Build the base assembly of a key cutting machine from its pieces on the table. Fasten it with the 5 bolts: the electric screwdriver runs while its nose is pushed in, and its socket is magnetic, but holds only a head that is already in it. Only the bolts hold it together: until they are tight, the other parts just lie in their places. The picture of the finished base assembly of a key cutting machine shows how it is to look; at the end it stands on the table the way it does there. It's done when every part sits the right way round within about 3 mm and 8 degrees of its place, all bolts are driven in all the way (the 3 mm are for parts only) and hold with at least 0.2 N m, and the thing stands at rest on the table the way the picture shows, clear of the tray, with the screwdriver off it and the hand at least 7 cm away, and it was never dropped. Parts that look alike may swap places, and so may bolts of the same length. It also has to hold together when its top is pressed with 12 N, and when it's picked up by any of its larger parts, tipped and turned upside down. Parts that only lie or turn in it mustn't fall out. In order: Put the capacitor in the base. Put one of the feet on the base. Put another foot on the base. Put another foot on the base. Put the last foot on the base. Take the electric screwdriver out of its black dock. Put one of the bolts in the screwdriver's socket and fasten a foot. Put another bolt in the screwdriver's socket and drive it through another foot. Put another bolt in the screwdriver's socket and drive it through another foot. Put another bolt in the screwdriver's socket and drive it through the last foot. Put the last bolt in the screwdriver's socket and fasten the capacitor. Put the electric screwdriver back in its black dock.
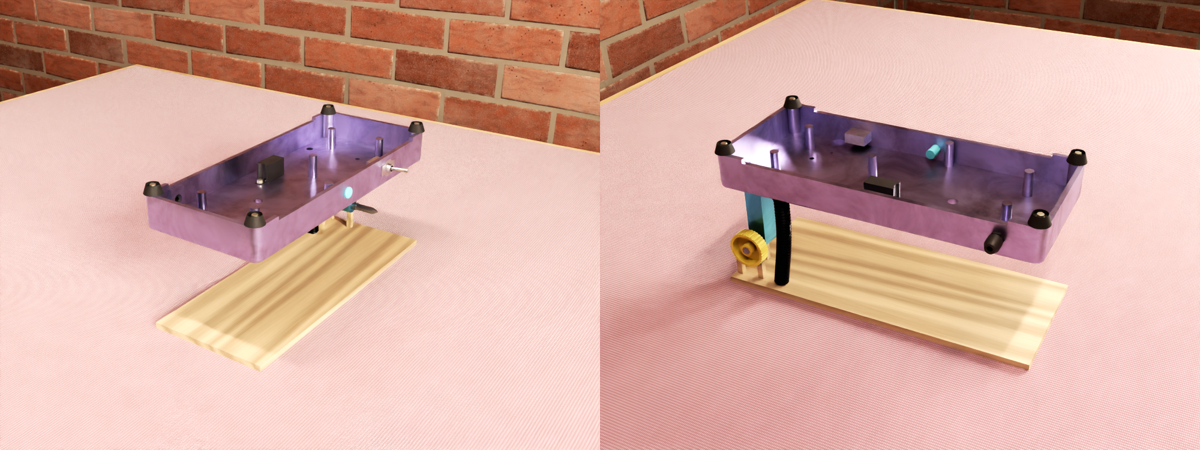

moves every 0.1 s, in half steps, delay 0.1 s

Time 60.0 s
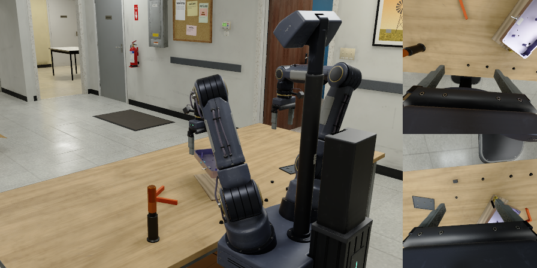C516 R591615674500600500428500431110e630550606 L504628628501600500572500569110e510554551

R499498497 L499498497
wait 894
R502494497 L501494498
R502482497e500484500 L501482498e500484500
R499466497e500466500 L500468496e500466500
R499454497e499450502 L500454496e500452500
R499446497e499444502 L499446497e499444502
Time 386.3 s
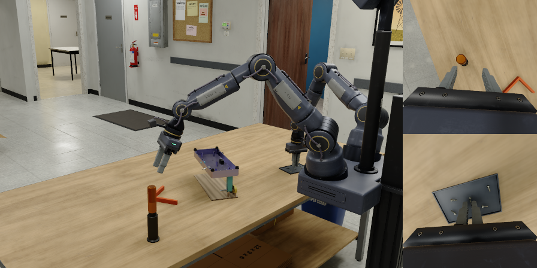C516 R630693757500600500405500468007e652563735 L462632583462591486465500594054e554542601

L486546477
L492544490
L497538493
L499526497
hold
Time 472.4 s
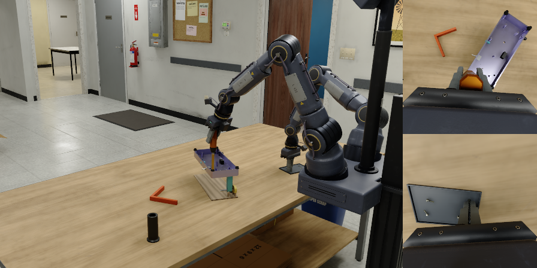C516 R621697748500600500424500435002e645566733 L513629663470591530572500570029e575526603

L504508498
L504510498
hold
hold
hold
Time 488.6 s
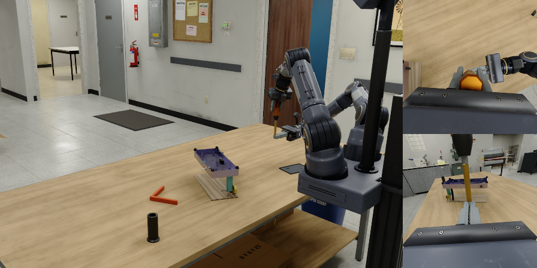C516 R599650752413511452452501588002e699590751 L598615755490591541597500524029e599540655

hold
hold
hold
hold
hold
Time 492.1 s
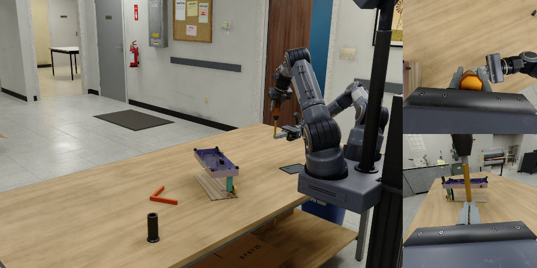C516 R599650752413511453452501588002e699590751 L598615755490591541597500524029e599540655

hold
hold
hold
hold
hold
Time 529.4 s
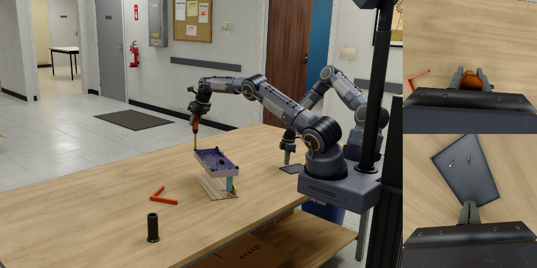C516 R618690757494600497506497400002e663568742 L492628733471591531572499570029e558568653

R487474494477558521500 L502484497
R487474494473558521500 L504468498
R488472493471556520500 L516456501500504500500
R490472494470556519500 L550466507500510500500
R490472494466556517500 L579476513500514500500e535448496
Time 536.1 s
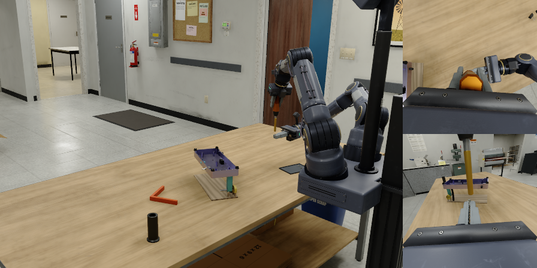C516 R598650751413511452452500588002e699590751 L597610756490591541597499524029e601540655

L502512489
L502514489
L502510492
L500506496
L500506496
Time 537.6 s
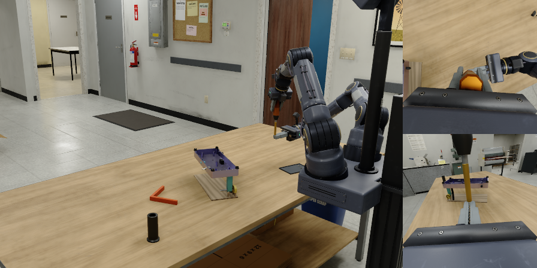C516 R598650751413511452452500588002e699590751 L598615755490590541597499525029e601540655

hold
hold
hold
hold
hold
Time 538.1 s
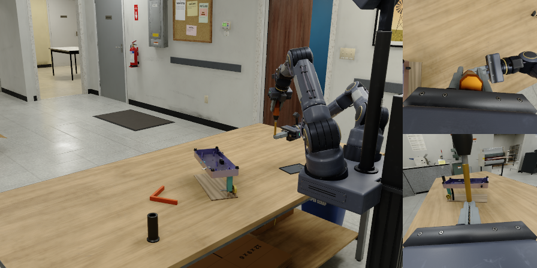C516 R598650751413511452452500588002e699590751 L598615755490590541597500524029e601540655

hold
hold
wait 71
L501502498
L501498498
R499496497499500502514
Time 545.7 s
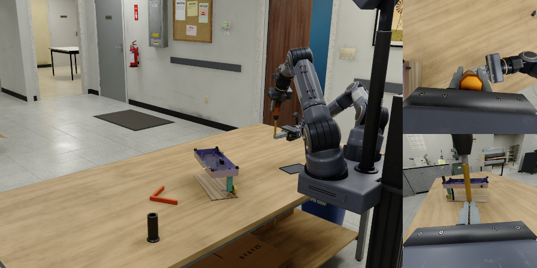C516 R598650751413511452452500588002e699590751 L598615755490591541597500524029e601540655

R499496497500500500508
hold
hold
R502502497 L499490497
R501504498500500500497 L500476496
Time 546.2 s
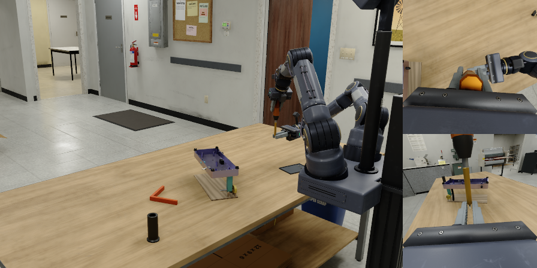C516 R598649751413511452452500587011e699590751 L598615755490591541597499524029e601540655

R508506502 L497468493
R523512509 L493464489
R529512511514500499504 L483480473500498500500
R529518506538496500500 L472492454500496500500
R527522502556490501500 L464500440500494500500
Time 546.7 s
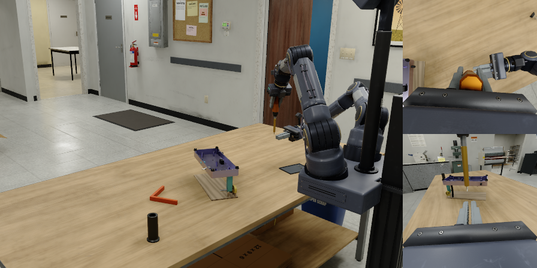C516 R603652753413515452451494587005e701590750 L595610751490591541597499525029e600537652

R526526500567484501500 L458502434498494499500
R524528499570480501500 L458504434498494499500
R525528501571478499500 L454504430500494500500
R524528499567474499500e507472493 L456504431500494500500
R526528500565470498500 L458502432499494502500
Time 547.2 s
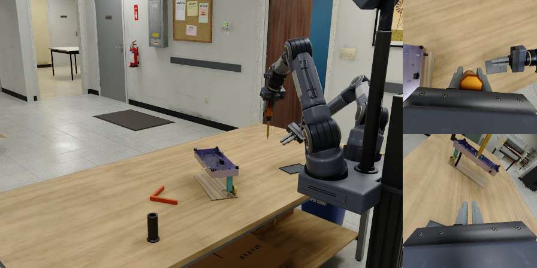C516 R610660754421543457439446558009e704581748 L583611734488591541595499531029e595529639

R528528501566466496500 L458504432499494502500
R526528500561462496500 L457504433498494499500
R528528501561458496500 L456502431498494499500
R529528502558456493500 L456502431500494500500
R531526500555454491500 L458502432500494500500
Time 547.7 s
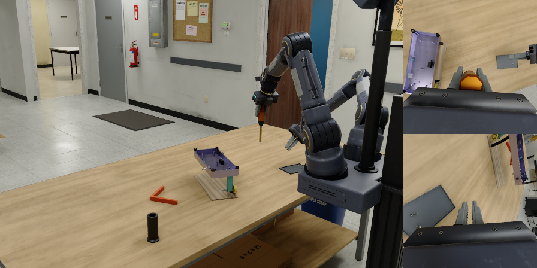C516 R617668755437569465428431494009e703574746 L572613716485591539593499536029e591524625

R531526500553450490500 L455502432500494500500
R529526502550448488500 L457502433500496500500
R529524502546446486500 L457502433500494500500
R529524502544444485503 L456504431500494500500
R528524503541442483503 L458504432500494500500
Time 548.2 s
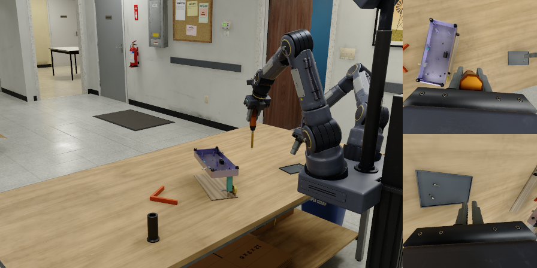C516 R626676756460589478442456432009e697566744 L559614698483591539591499541029e587522611

R528524503537440483503 L458504432500494500500
R531522503534438479497 L456504431500494500500
R531520503530440478500 L458504434500494500500
R528520503526436476500e450492493 L457504433500494500500
R527526502521444478500 L462508439500494500500
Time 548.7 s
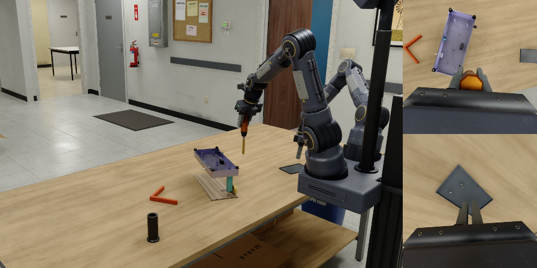C516 R633682757485599492488491401007e684561742 L547616680481591538589499546029e586521599

R522536502517456480500 L469516448499494502500
R516540501511470486500 L477522465
R506538499504486493500 L492524483
R503524499 L500518496
R503510499
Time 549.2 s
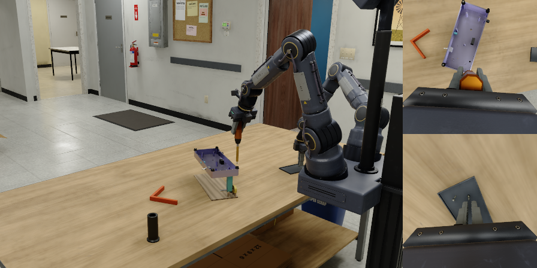C516 R637692757499600500517500402007e673564743 L541622671479590537587500549029e585522594

hold
hold
hold
hold
hold
hold
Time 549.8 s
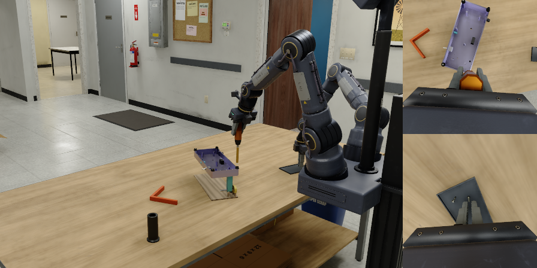C516 R637693758499600500517501401007e672565743 L541623671479590537587500549029e585522595

hold
hold
hold
hold
hold
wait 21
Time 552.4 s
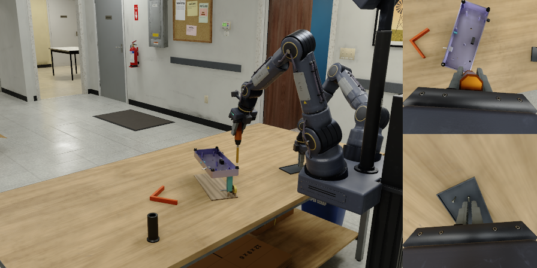C516 R637693758499600500517501401007e672565743 L541623671479590537587500549029e585522595

hold
hold
hold
hold
hold
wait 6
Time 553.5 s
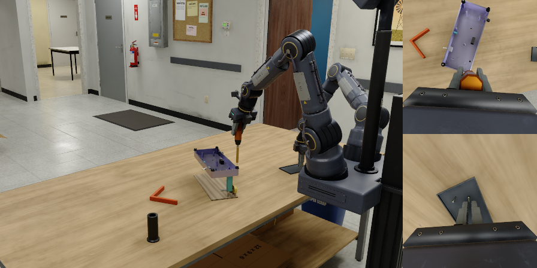C516 R637693758499600500517501401007e672565743 L541623671479590537587500549029e585522595

hold
hold
hold
hold
hold
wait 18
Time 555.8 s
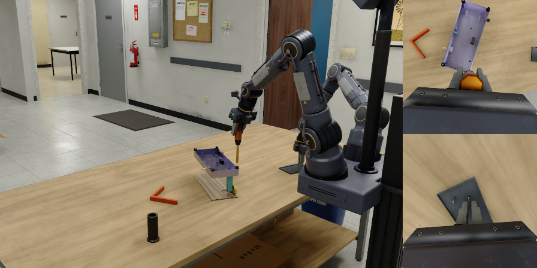C516 R637693758499600500517501401007e672565743 L541623671479590537587500549029e585522595

hold
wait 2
R501500498
R500506500
R502512501
R502514501
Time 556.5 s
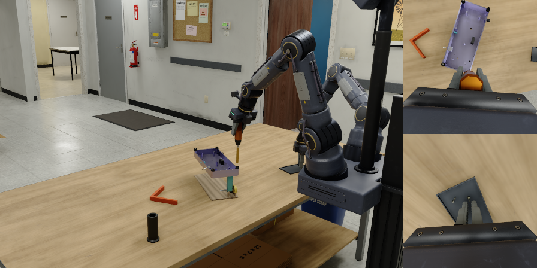C516 R637694758499600500517501401007e672566743 L541623671479590537587500549029e585522595

R501512498
R501510498
R501508498
hold
R501500498500500500497
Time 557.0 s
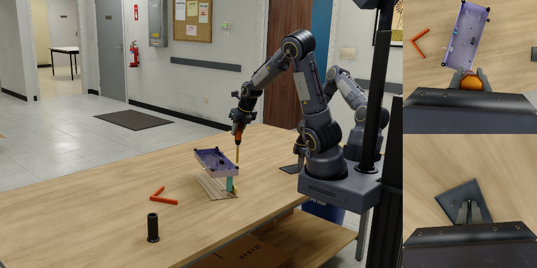C516 R638697758499600500517500401007e671569744 L541623671479590537587500549029e585522595

hold
hold
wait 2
R500500500500500500497
hold
hold
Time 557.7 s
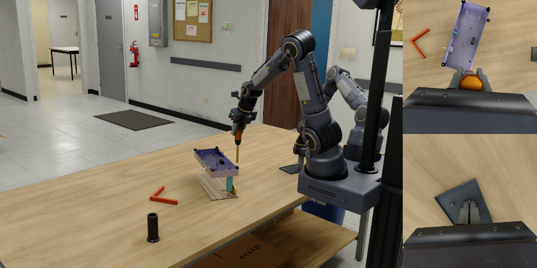C516 R638697758500600500517500401002e671569744 L541623671479590537587500549029e585522595

R501500498500500500504
hold
hold
hold
hold
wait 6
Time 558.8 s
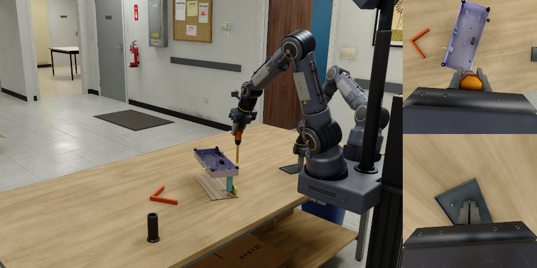C516 R637697758500600500517500401002e671569744 L541623671479590537587500549029e585522595

hold
hold
hold
hold
hold
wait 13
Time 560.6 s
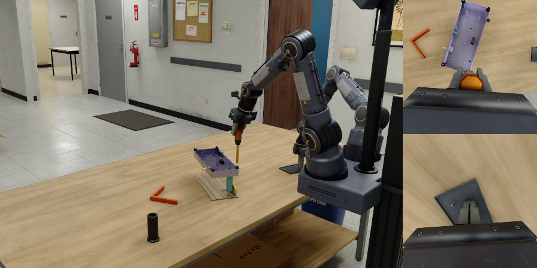C516 R637697758500600500517500401002e671569744 L541623671479590537587500549029e585522595

hold
hold
hold
hold
hold
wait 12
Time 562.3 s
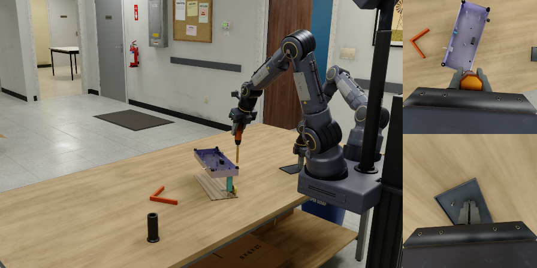C516 R637697758500600500517500401002e671569744 L541623671479590537587500549029e585522595

hold
hold
hold
hold
hold
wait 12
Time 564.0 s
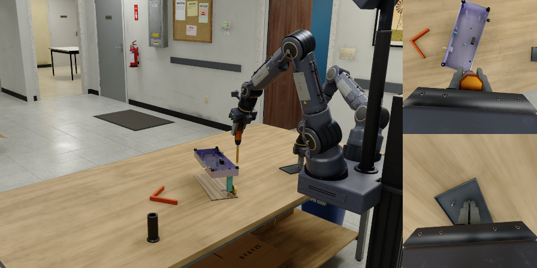C516 R637697758500600500517500401002e671569744 L541623671479590537587500549029e585522595

hold
hold
hold
hold
hold
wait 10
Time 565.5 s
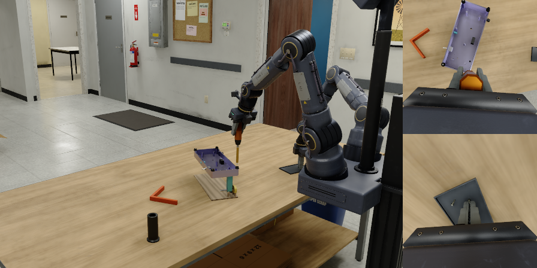C516 R637697758500600500517500401002e671569744 L541623671479590537587500549029e585522595

hold
hold
L502502497
L502508497
L502508497
L503504499
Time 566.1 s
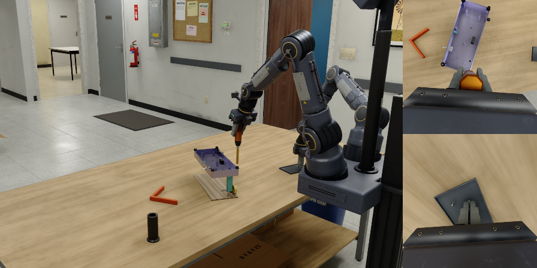C516 R637697758500600500517500401002e671569744 L541624671479591537587500549029e584522596

L503502499
L501502498
hold
hold
hold
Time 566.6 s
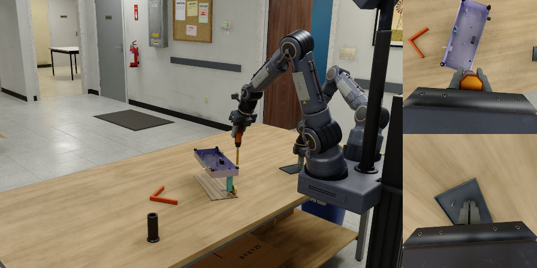C516 R637697758500600500517500401002e671569744 L541625671479590537587500549029e584522597

hold
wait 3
L501500498
hold
L503500499
L504500498
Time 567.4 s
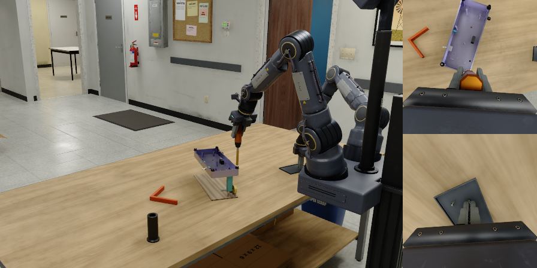C516 R637697758500600500517500401002e671569744 L541626671479590537587500549029e584522597

L504502498
L501502498
hold
L501500498
hold
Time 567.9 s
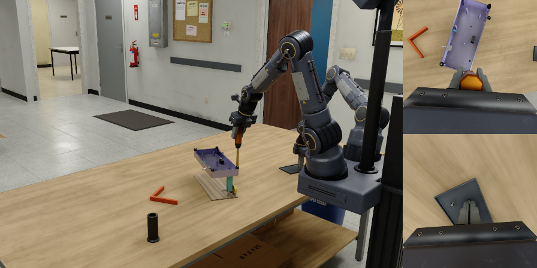C516 R637697758500600500517500401002e671569744 L541627671479591537587500549029e583522598

hold
hold
hold
L501498498501500498500
hold
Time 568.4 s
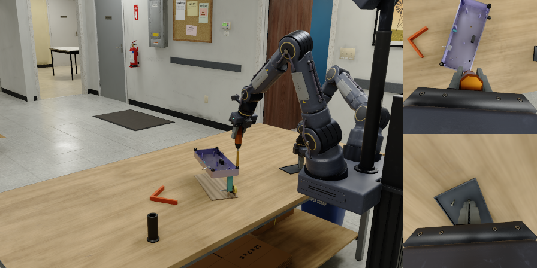C516 R637697758500600500517500401002e671569744 L541627671479591537587500549029e583522598

hold
hold
hold
hold
hold
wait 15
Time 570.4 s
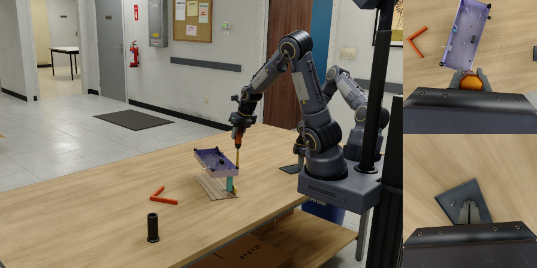C516 R637697758500600500517500401002e671569744 L541627671480591537587500549029e583522598

hold
hold
hold
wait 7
L503502499
L503504499
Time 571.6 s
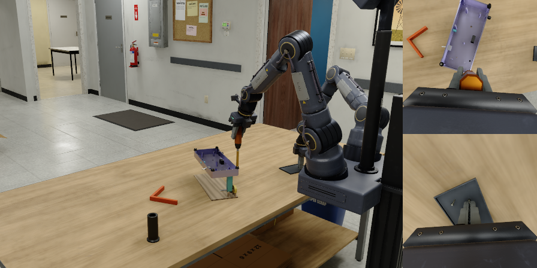C516 R637697758500600500517500401002e671569744 L541627671480591537587500549029e583522598

L504506498
L504508498
hold
L504506498
L504506498
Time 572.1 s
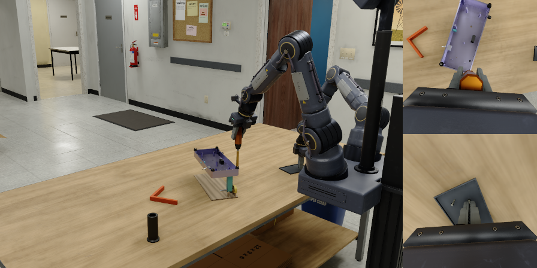C516 R637697758500600500517500401002e671569744 L541627671479591537587500549029e583523598

L504508498
hold
L504508498
hold
L504508498
